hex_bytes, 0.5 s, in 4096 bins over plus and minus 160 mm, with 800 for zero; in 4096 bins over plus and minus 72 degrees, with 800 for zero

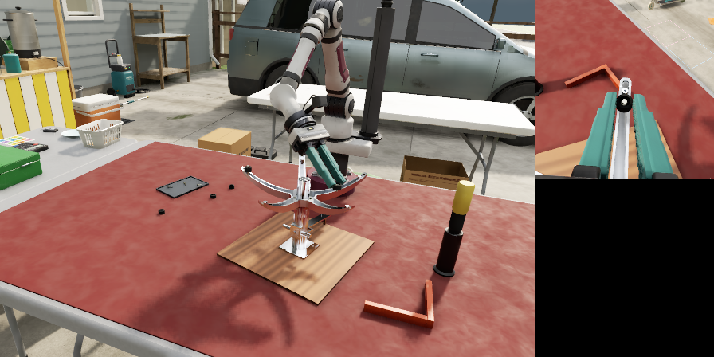R 152 325 741, 45 57 -69, -84 1 -54, 17. Camera 557, 1 40 92, 100 -3 0

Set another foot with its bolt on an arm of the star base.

80580583D800800800E2D
